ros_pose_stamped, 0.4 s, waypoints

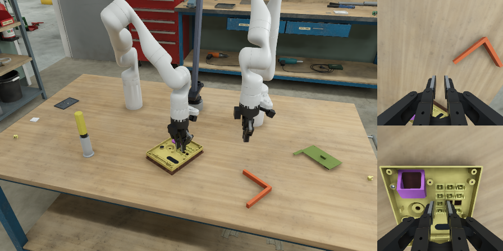R 402 44 50, 2 1 -100, 46 89 2, 23. L 403 312 152, 1 1 -100, 97 26 1, 16. Camera 1350 345 812, -80 -22 -55, -26 96 -1
right_pose: {position: {x: 0.4020, y: 0.0435, z: 0.0504}, orientation: {x: 0.237, y: 0.972, z: 0.007, w: 0.011}}
right_gripper: {position: 0.0231}
left_pose: {position: {x: 0.4033, y: 0.3124, z: 0.1518}, orientation: {x: 0.610, y: 0.793, z: 0.005, w: 0.000}}
left_gripper: {position: 0.0160}

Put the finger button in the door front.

right_pose: {position: {x: 0.4022, y: 0.0380, z: 0.0698}, orientation: {x: 0.243, y: 0.970, z: 0.007, w: 0.011}}
left_pose: {position: {x: 0.4032, y: 0.3123, z: 0.1518}, orientation: {x: 0.610, y: 0.793, z: 0.005, w: 0.001}}
